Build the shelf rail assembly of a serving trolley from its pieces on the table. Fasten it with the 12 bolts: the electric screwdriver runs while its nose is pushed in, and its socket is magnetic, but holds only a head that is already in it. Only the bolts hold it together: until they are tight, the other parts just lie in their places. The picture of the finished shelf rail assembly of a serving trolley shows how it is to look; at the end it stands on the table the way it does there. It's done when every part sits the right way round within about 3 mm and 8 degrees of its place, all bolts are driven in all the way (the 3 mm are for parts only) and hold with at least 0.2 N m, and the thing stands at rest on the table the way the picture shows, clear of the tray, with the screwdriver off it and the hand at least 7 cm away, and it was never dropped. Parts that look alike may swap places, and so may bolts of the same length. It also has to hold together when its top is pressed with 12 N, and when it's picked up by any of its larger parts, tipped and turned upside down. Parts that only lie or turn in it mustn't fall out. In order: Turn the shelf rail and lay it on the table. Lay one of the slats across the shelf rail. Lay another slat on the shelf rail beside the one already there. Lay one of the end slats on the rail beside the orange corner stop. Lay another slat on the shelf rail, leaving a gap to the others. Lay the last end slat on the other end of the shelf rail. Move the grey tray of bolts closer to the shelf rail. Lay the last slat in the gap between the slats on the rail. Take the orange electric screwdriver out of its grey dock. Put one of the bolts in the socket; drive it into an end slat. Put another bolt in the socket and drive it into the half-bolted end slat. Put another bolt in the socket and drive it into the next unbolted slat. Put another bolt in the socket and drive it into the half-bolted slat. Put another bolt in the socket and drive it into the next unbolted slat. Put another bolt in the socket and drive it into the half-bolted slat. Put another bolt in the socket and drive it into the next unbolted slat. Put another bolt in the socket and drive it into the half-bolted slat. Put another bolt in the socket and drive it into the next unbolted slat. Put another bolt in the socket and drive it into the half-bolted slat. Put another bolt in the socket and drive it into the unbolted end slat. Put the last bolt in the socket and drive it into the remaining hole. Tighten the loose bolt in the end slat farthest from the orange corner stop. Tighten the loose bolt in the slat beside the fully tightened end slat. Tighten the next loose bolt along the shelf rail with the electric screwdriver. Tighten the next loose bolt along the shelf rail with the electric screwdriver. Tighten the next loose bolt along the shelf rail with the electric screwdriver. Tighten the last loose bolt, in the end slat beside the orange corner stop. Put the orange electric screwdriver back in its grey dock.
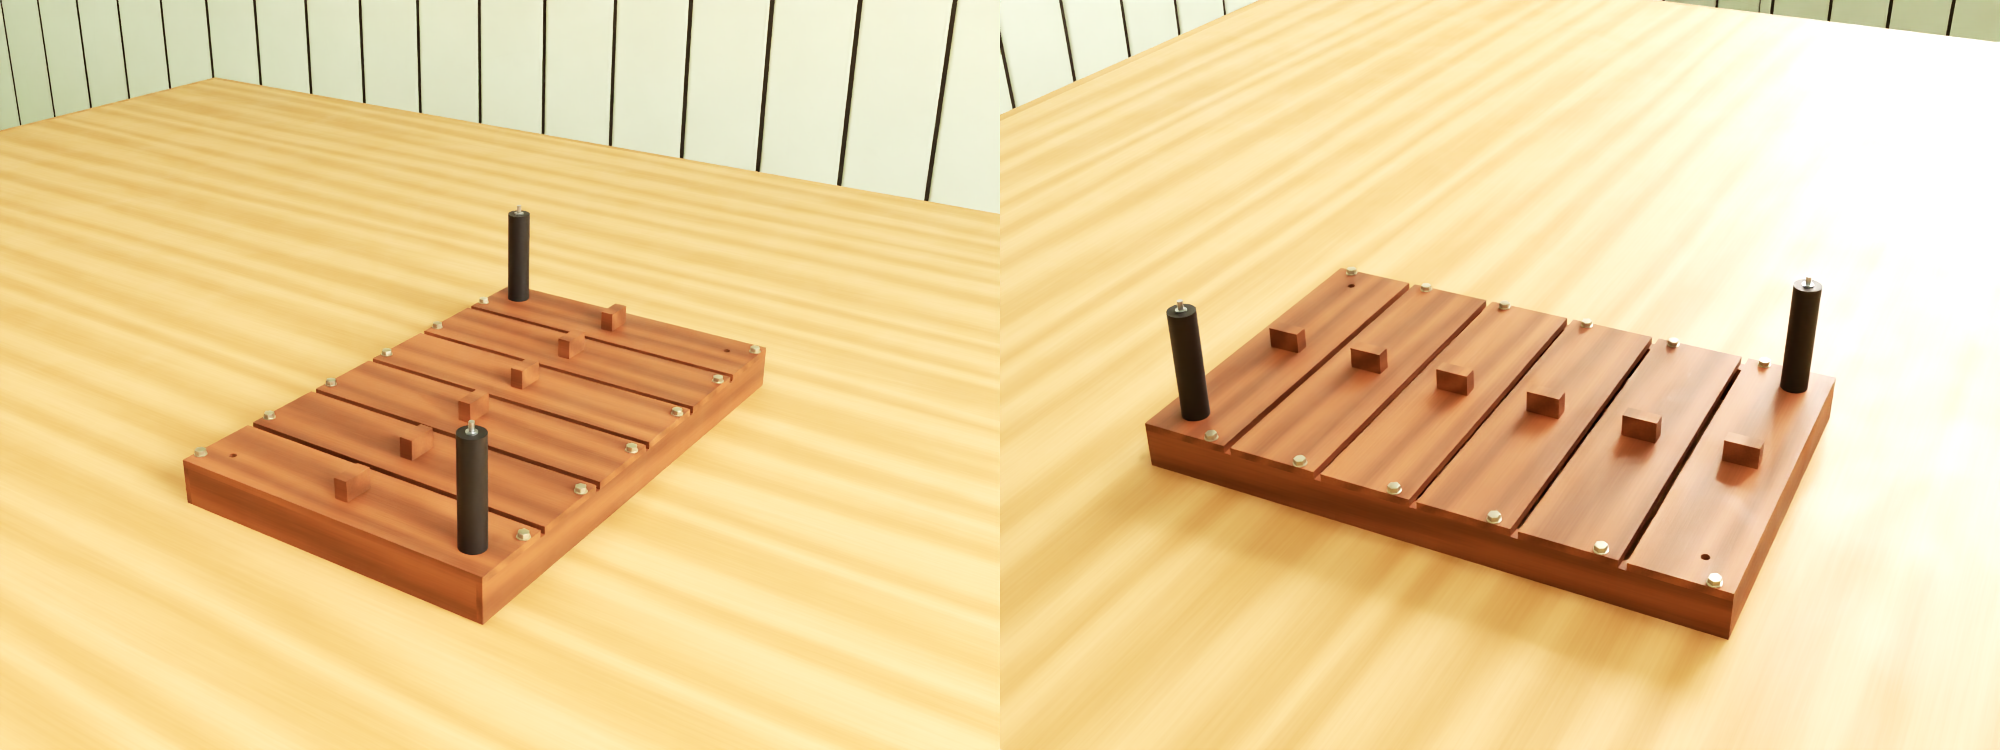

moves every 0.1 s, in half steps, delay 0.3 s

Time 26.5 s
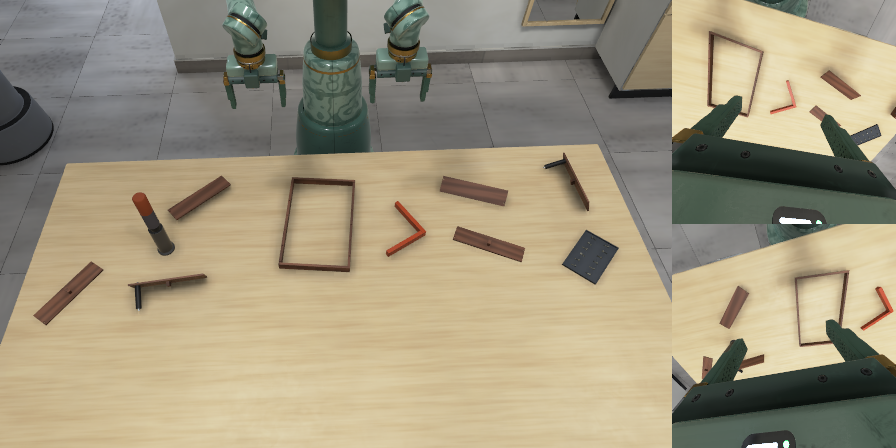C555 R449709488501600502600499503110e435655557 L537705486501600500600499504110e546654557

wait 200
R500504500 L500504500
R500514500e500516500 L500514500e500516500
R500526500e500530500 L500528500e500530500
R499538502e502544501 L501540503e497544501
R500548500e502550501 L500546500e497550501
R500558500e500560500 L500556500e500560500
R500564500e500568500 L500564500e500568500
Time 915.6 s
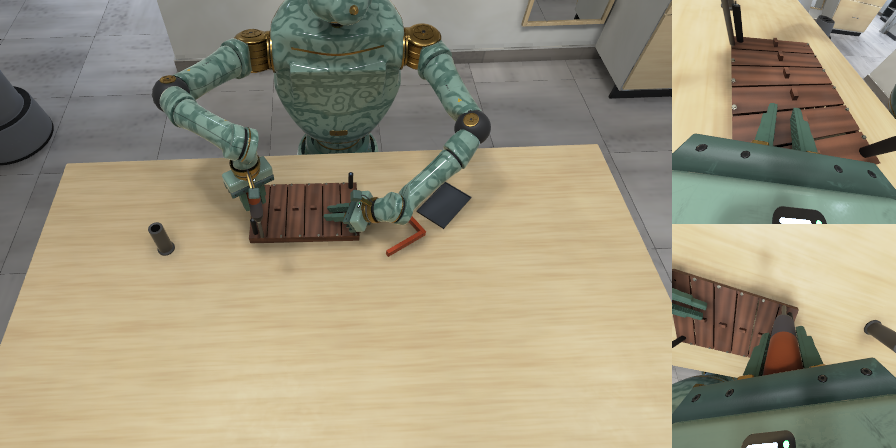C555 R447754443500600498414499448034e395707495 L491786463416546529533500594020e586732489

hold
hold
R500508500
hold
R500510500
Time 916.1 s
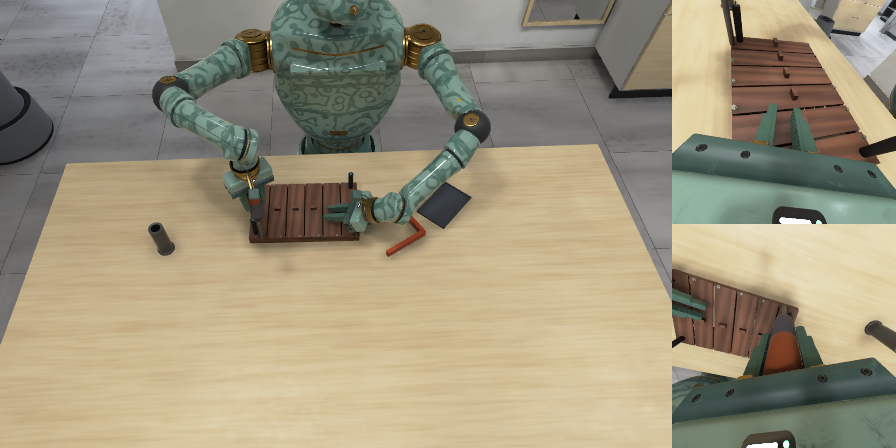C555 R447754443500600498414499448034e395708495 L491786463416546529533500594020e586732489

hold
R500510500
hold
R500510500
R500512500
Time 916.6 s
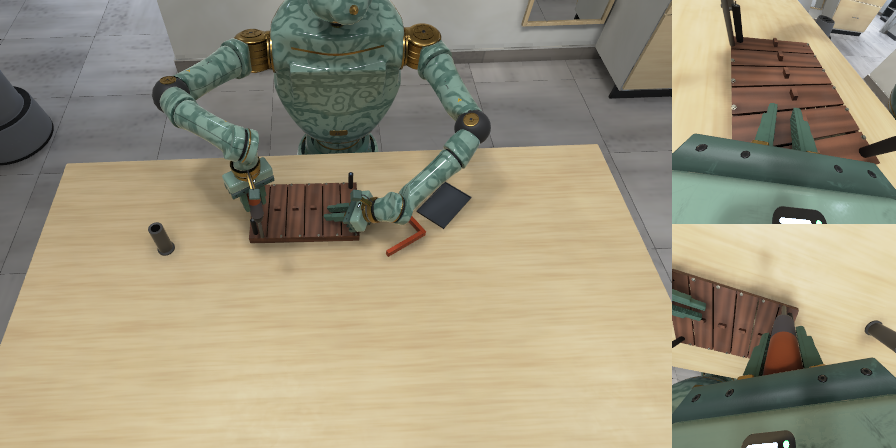C555 R447754443500600498414499448034e395708495 L491786463416546529533500594020e586732489

R499512502
hold
hold
R498512499
hold
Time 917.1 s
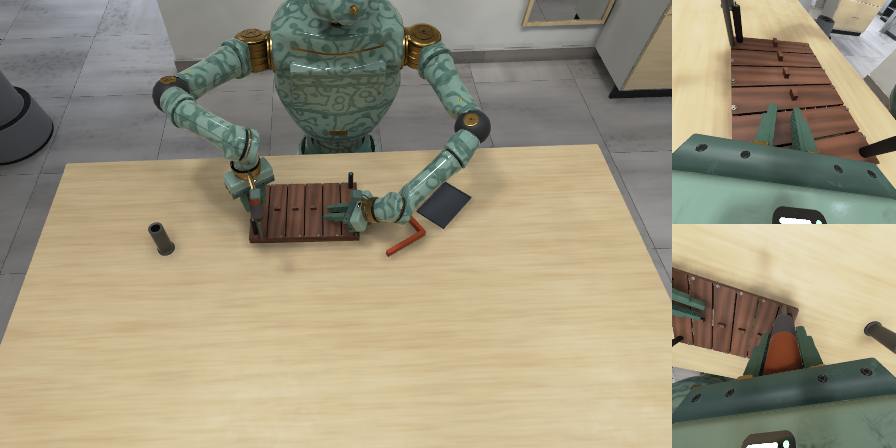C555 R447754443499600498415498448034e395708495 L491786463416546529533500594020e586732489

hold
hold
hold
hold
hold
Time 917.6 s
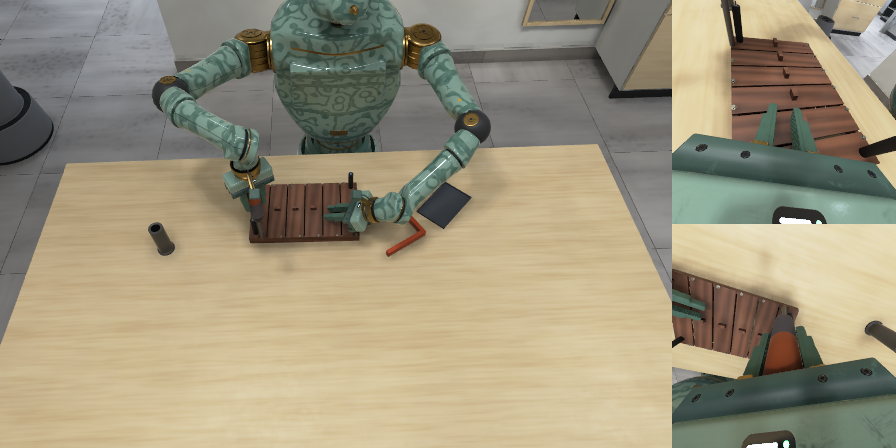C555 R447754443500600498414499448034e395708495 L491786463416546529533500594020e586732489

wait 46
R500510500 L500502500
L501506498
R501506498 L501508498
R500504500 L501510498
R500502500 L500514500
R500500500 L500514500
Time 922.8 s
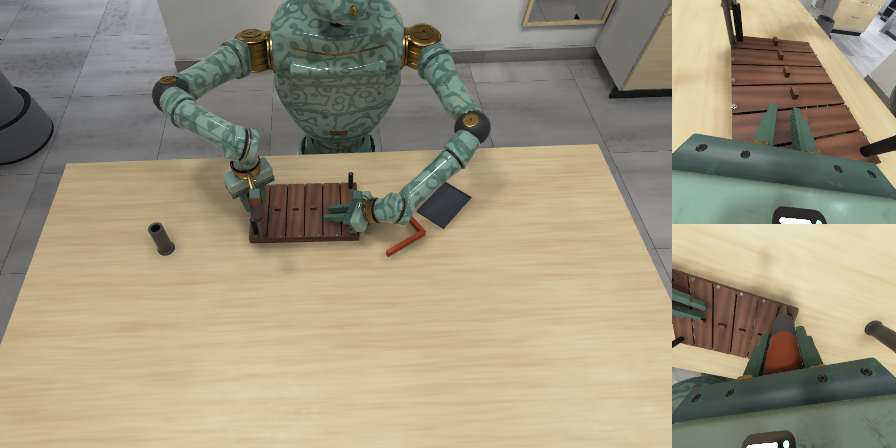C555 R447754443499600498414498448034e395708495 L491787463416546529533500594020e586732489

R500496500 L500510500
R500494500 L500512500
R500492500
R499486502
R501478503
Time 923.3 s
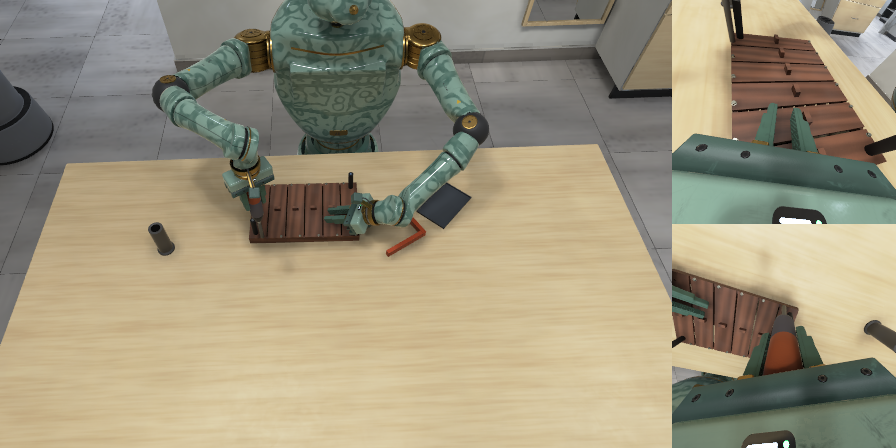C555 R447753443499600498414499448034e395707495 L491788463416546529533500594020e586734490

R504476501
R510476502
R520478504
R533482504
R541488505
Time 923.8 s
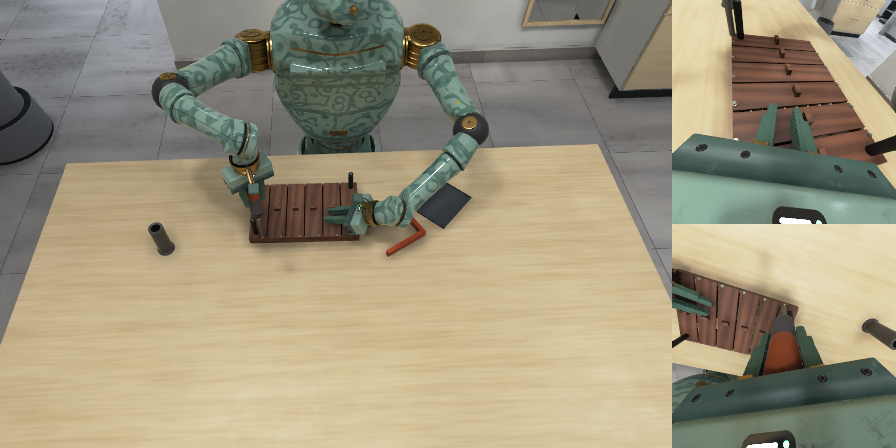C555 R447750444500600498414499448034e395705495 L491788463416545529533500595020e586734490

R542496508
R538498508
R526498504
R515498500
R506498500
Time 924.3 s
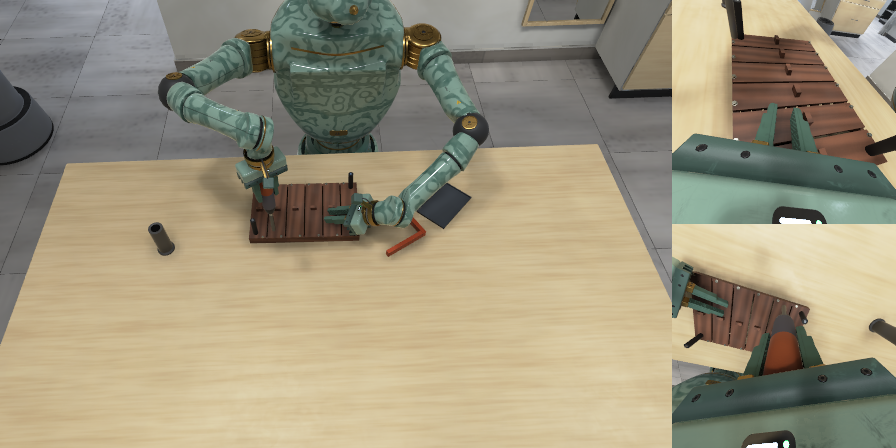C555 R457747445499600498414498448034e400703492 L491788463416545529533500595020e586734490

R502498501
hold
hold
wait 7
R500500500
R501504496
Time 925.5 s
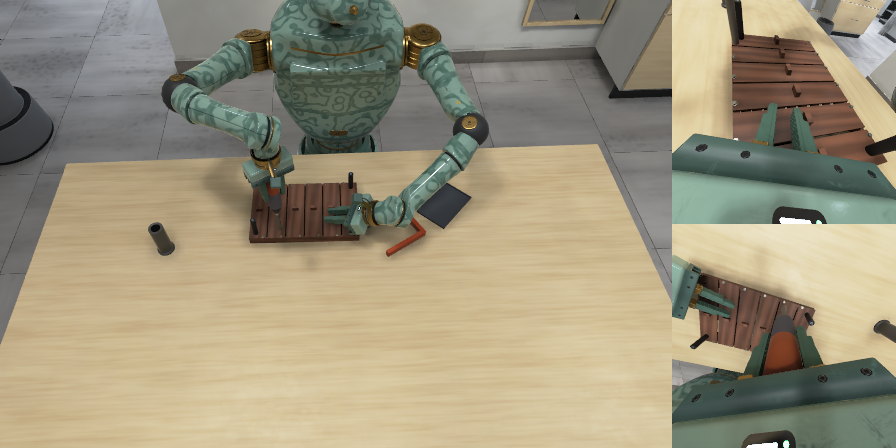C555 R460747445500600498414499448034e403704491 L491788463416545529533500595020e586734490

R502510494
R503514493
R501516492
R502514494
R501510498
R500506500
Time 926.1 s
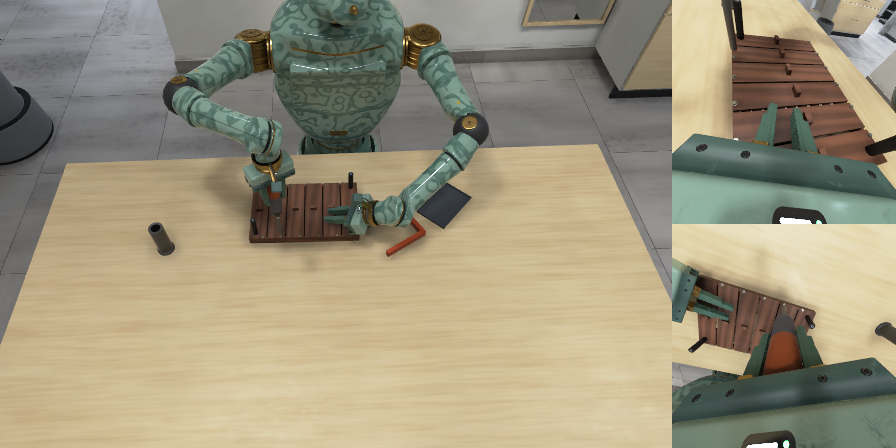C555 R460750444500600498414499448034e403705491 L491788463416545529533500595020e586734490

R500504500
R502506501
R500506500
R500508500
R500506500
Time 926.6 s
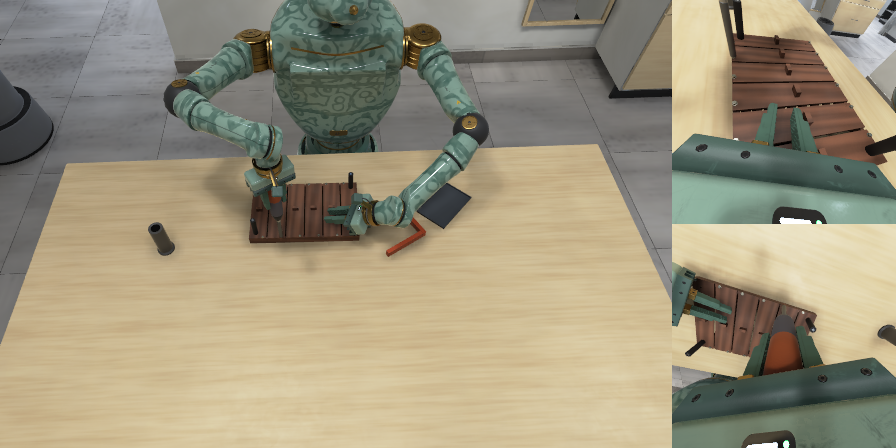C555 R460753444500600498414499448034e403707490 L491788463416545529533500595020e586734490

hold
R500506500
R500508500
R500510500
R500510500
